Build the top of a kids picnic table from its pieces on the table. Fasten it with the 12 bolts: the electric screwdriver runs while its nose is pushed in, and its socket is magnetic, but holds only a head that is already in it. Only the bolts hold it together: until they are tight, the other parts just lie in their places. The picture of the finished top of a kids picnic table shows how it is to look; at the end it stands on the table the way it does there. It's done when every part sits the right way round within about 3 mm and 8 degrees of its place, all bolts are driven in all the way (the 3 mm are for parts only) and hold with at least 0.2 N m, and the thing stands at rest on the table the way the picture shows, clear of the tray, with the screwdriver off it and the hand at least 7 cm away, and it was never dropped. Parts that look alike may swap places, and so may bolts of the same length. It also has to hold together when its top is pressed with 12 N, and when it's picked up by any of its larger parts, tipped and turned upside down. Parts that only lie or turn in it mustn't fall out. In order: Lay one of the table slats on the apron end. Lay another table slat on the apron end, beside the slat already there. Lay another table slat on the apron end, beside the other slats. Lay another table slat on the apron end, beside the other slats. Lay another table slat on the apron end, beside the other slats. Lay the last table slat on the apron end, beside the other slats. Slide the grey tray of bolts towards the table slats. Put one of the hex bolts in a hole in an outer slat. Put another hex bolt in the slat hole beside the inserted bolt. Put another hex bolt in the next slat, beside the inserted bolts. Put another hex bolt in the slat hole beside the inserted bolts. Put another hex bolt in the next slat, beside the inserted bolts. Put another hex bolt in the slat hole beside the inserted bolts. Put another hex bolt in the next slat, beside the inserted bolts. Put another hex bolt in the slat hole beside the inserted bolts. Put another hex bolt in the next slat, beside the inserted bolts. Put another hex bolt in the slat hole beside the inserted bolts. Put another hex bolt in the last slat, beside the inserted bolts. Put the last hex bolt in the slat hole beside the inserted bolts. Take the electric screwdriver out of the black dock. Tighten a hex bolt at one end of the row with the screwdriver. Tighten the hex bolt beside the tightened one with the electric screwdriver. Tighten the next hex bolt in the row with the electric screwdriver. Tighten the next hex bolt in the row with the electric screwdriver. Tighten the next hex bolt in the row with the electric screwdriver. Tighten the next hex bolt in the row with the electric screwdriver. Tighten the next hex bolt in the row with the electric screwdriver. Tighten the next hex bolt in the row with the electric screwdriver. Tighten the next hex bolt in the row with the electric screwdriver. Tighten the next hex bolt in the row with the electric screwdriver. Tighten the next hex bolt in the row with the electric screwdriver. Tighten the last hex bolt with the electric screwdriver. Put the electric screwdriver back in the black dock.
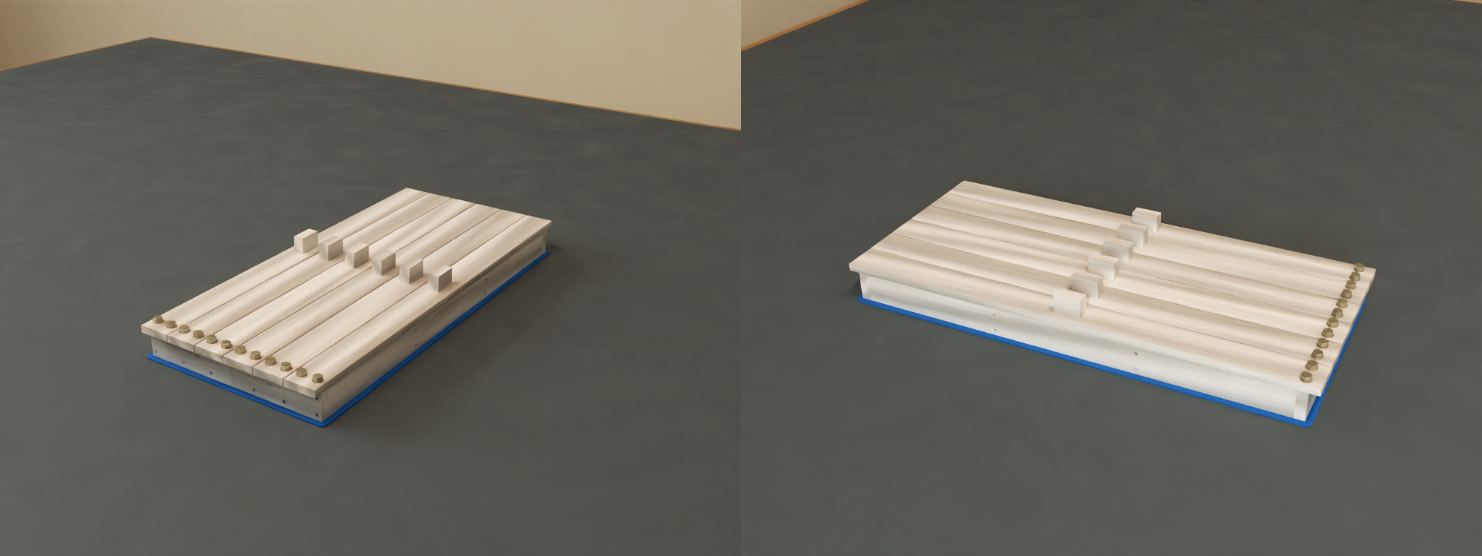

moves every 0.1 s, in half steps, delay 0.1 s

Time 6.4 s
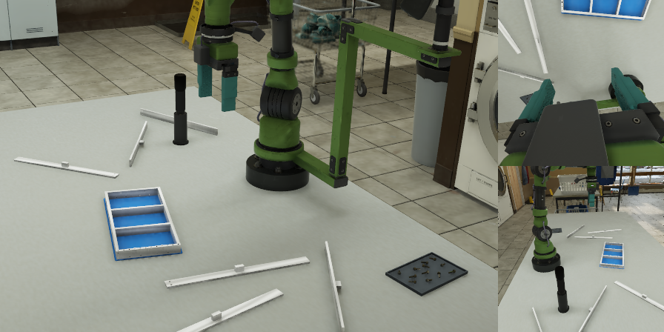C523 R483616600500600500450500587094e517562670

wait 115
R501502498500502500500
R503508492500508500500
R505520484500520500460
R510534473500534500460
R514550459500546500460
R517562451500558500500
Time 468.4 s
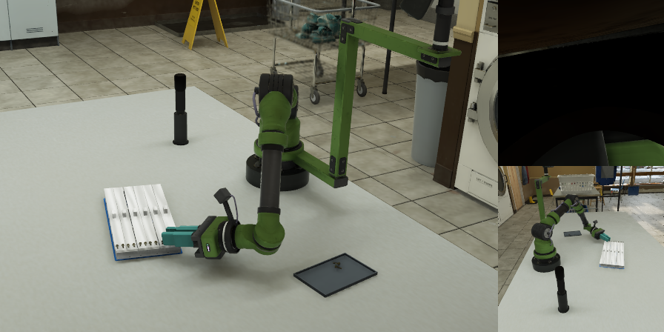C523 R457683576407520532468502405012e514611606

hold
hold
hold
hold
hold
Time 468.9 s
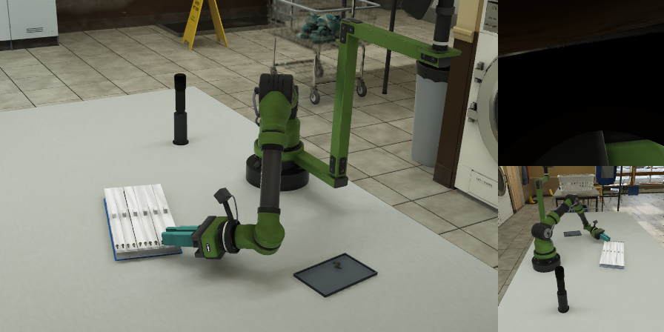C523 R457683576407520532468502405012e514611606

hold
hold
hold
hold
hold
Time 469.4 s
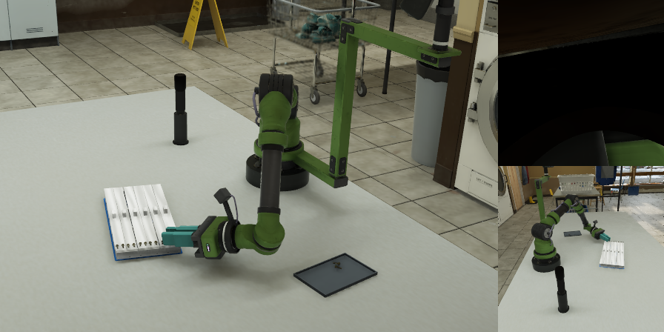C523 R457683576407520532468502405012e514611606

hold
hold
hold
hold
hold
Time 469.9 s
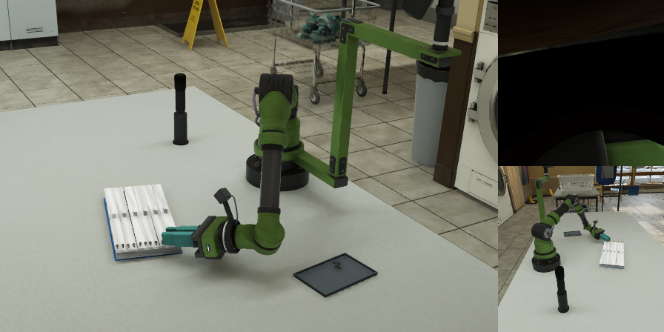C523 R457683576407520532468502405012e514611606

hold
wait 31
R501498498
R506494499
R514486497
R523476493500500496500
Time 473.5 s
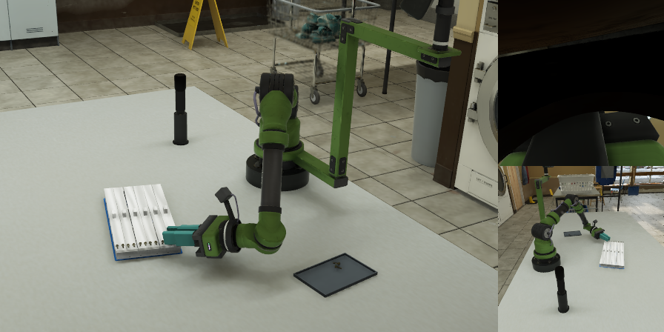C523 R458682576407520532468502405012e514610606

R534468491502498489500e498468515
R550466492503498481500
R568470491502498471500
R586480488504496460500e499452528
R597488489504492453500
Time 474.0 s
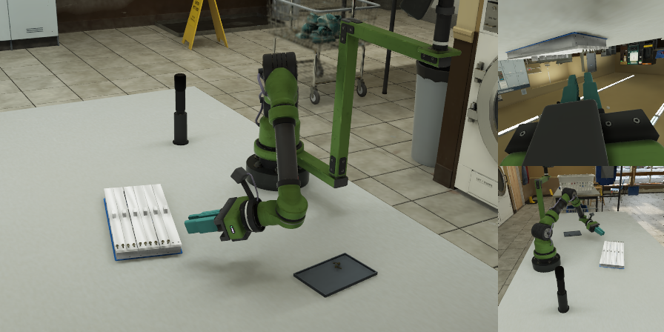C523 R472674573412536531471509405012e516600611

R602494489503492450500
R606498487503490447500
R606500487501488446500
R608502486498486447500
R608506486497484448500
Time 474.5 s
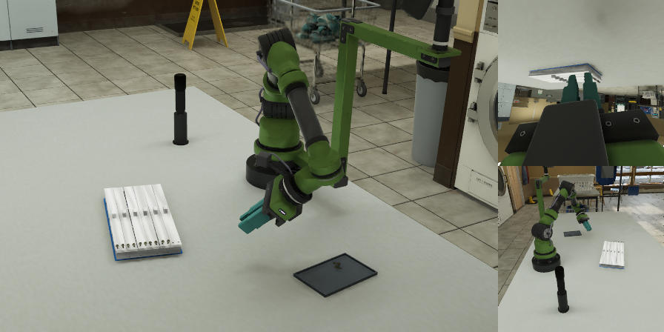C523 R501672570437573524489523403012e514590618

R611510486497482448500
R610510485495482449500
R610512485492482450500
R606518487491482451500
R597520489489482457500
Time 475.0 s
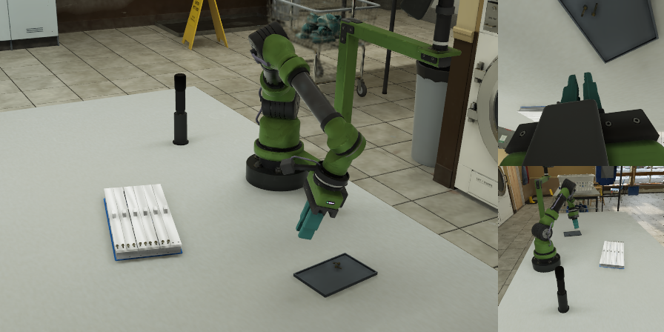C523 R532675566475596512517517403012e510588620

R579522491491486466500
R556522493495490475500
R529518495495494485500
R514512497
R506506499499500497500
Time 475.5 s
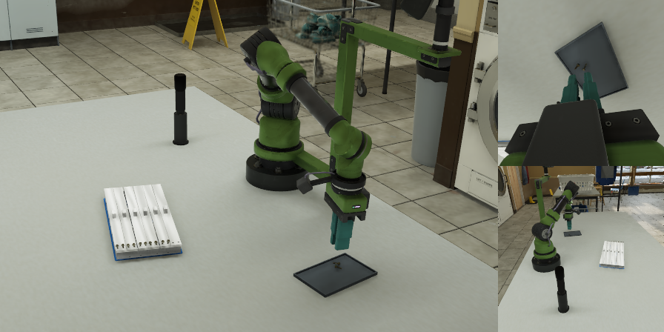C523 R548680565498600505530505405012e506591618

hold
hold
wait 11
R498502499
R494510498
R490520496
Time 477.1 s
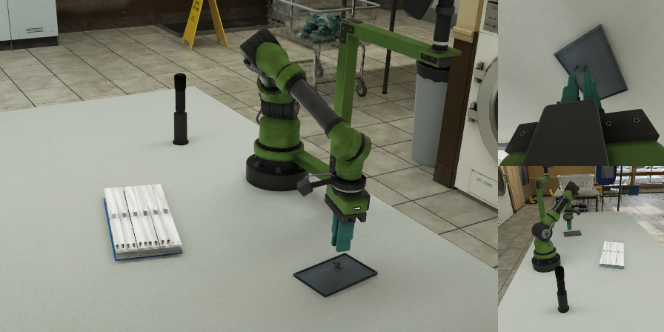C523 R548681564499600505530505405012e506592618

R485532493
R482540491
R484540492
R490532496
R496520500
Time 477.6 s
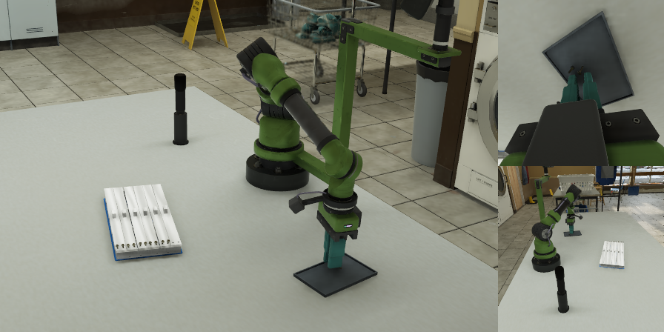C523 R544691563499600505530505405012e504597615

R499512502
hold
hold
R500500500500500500488
hold
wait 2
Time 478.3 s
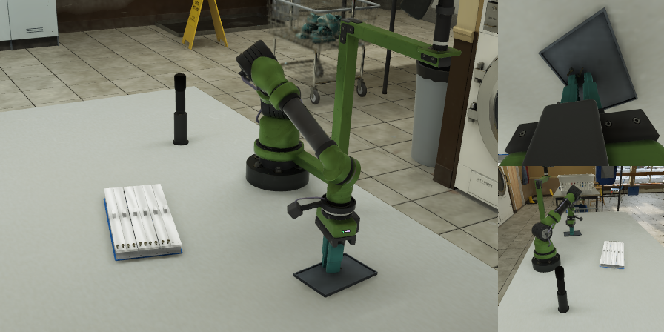C523 R544692563499600505530505405006e504597614

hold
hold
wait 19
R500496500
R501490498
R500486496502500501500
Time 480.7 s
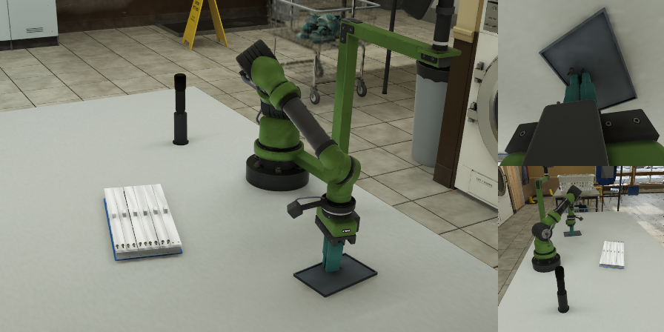C523 R544692563499600505530505405006e504597615

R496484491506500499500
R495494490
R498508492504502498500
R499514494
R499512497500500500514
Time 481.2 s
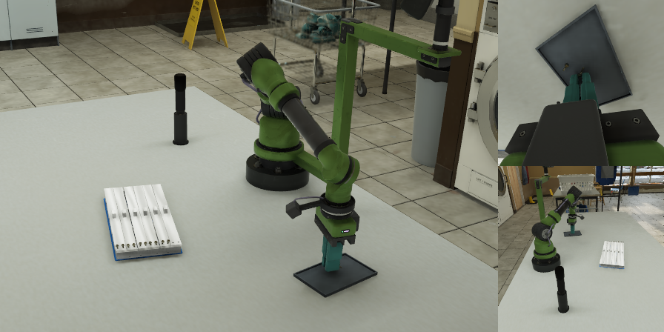C523 R544691560500600509529508405007e504599613

R500506500500500500506
R500502500
hold
hold
hold
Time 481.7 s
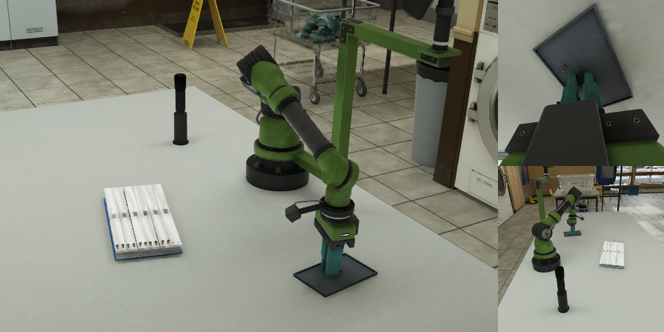C523 R544692560500600509529508405013e504600613

hold
hold
hold
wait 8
R500494500
R502486501500504500500
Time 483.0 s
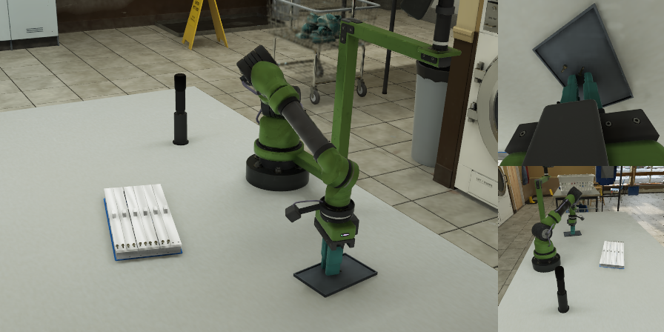C523 R544691560500600509529508405013e504600613

R504472500497512501500
R508458503496524502500
R513454506493536503500e503470521
R517458506492544502500
R514472504492544502500
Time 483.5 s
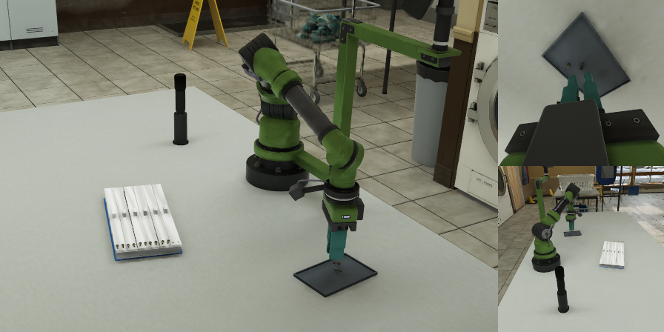C523 R546681561500600503502503400013e505592618

R511488505494536501500
R510502504497524501500
R506508502497512501500
R502506501
R500502500
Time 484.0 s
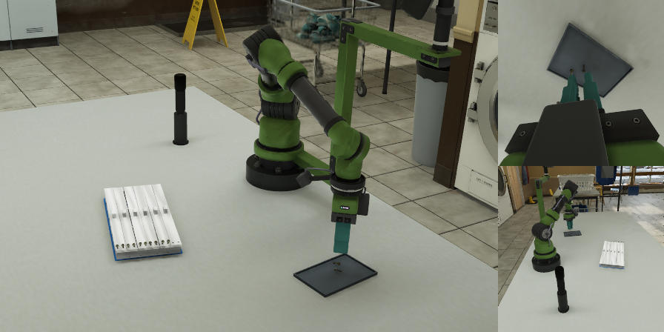C523 R548681562499600500483500402013e507590619

hold
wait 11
R496506500500504500500
R493516500500510500500
R487528501501516498500
R483538501501520498500
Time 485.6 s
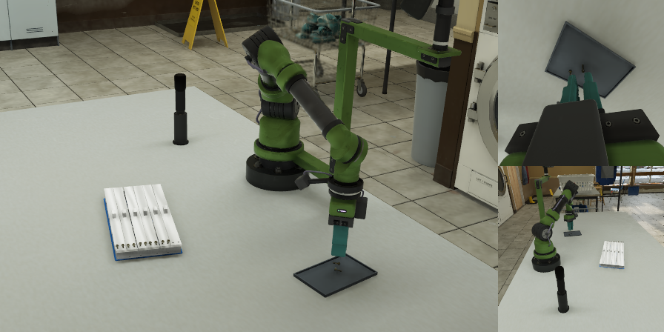C523 R547684562500600500476500403013e506591618

R483540501500518500500
R490534501500512500500
R496524500500506500500
R498514499
R500506500
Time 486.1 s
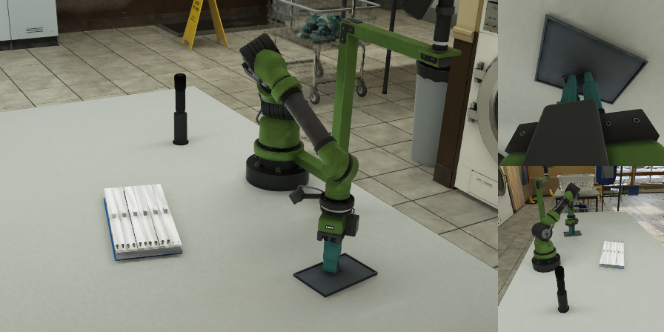C523 R544692562500600500466500406013e506594616

R500502500
hold
R500500500500500500487
hold
hold
hold
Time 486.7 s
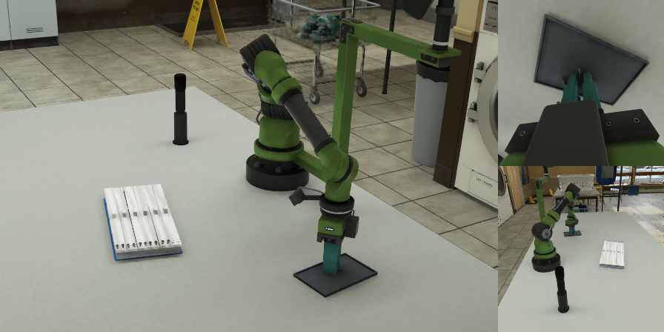C523 R544692562500600500466500406006e506594616

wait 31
R500498500
R500488500
R494478501501498503500
R476466504504494509500
R455460507507490519500
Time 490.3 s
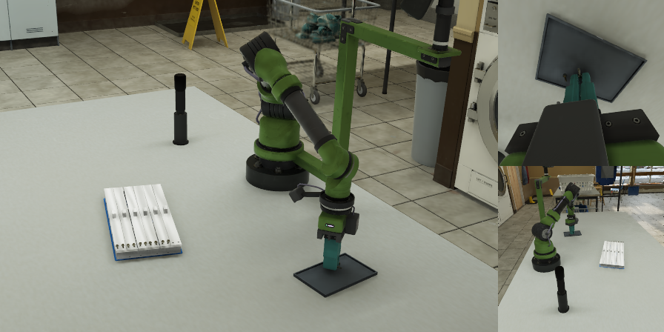C523 R544690562499600500467500406006e506593617

R430458510510484533500
R409462513511476543500
R394466513511472550500
R384470514509470556500
R381474512506470558500
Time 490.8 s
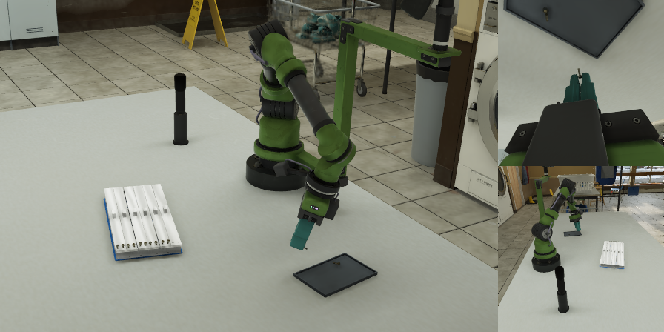C523 R523679565467594505484500401006e510586622

R379478511503470559500e513484513
R378480510498470558500
R379484508496468559500
R384490507491468558500
R391496506488470556500
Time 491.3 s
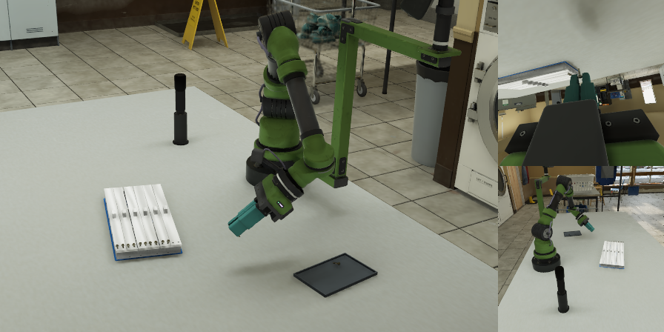C523 R486673567420558486517500401006e515582625

R401506506487472551500
R417514507487474542500
R441520510491482530500
R465524511494488517500
R483522508
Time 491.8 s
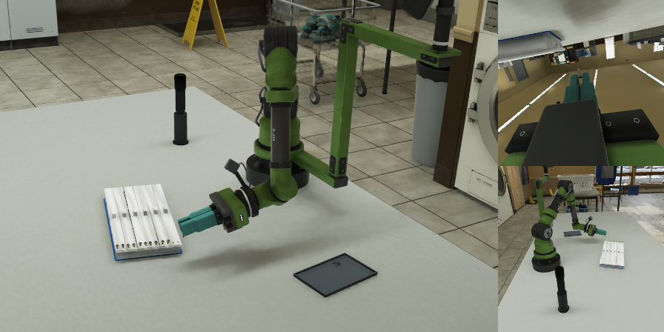C523 R464675569410522463538500407006e516591617

R493516507e492514490
R498508503
hold
hold
hold
hold
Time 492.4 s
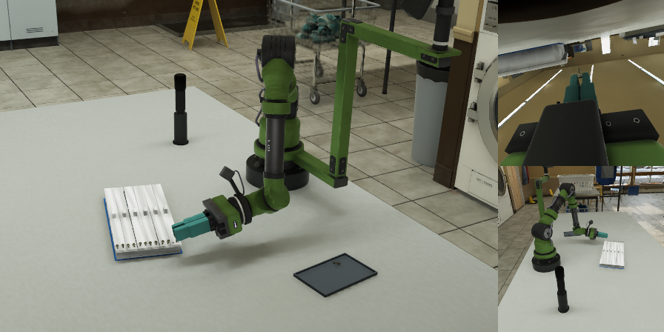C523 R462678570410520462539500408006e515592616

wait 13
R498502503
R497502508
R495502511
R496504510
R496504510
R496504510
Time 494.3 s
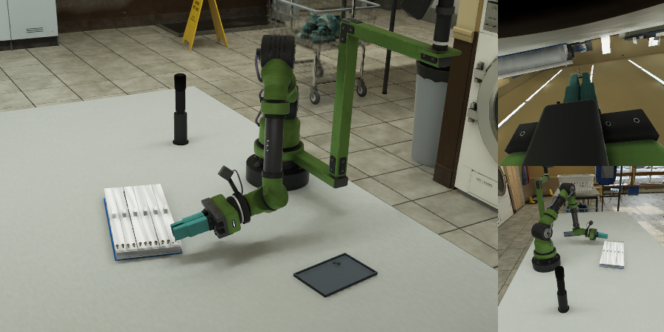C523 R462679572410520462539500408006e514592616

R496502510
R496504510
R496504510
R496504510
R496502507
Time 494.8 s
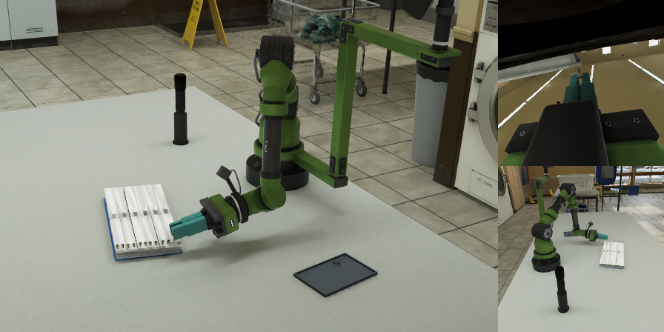C523 R460680575410520462539500408006e514593616

R498502503
R500504500
R500504500
R500504500
hold
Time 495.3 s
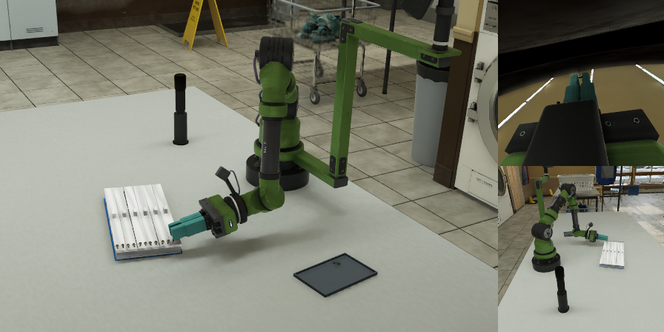C523 R460681576410520462539500408006e514593615

R498502499
R498502499
R500502500
R500502500
R500504500
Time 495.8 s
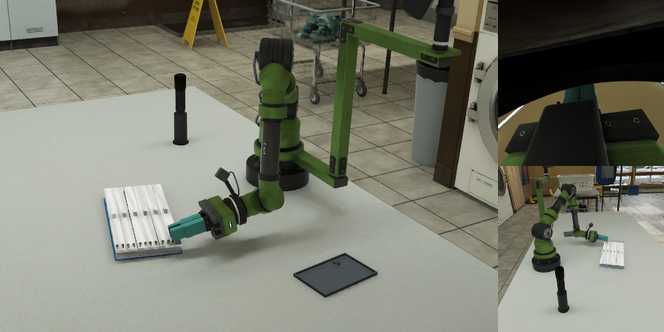C523 R460681576410520462539500408006e514594615

R500506500
R500506500
R500504500
R500502500
hold
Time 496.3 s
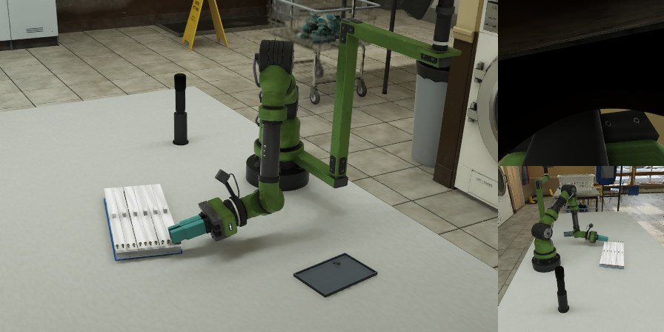C523 R460682576410520462539500408006e514595614

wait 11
R500500500499500502514
R500500500499500502506
R500500500500500500500
hold
hold
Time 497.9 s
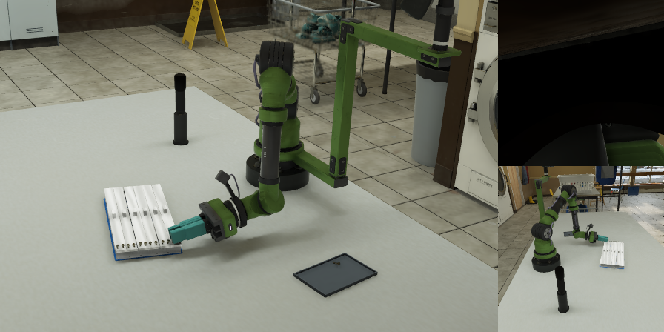C523 R460682576410520462539500408009e514595614

hold
hold
hold
hold
hold
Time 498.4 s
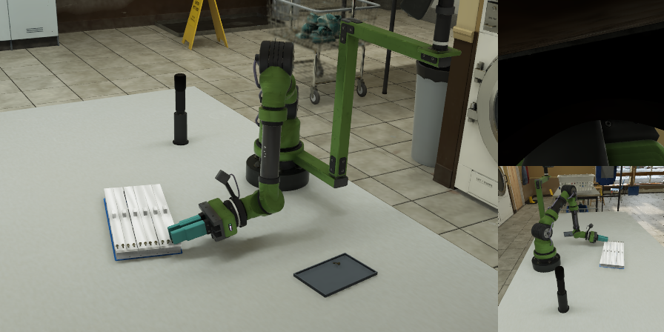C523 R460682576410520462539500408012e514595614

hold
hold
hold
hold
hold
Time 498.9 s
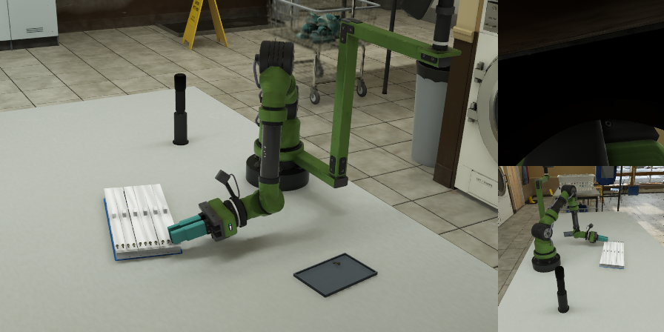C523 R460682576410520462539500408012e514595614

hold
hold
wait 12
R502498501
R505494503
R511484505
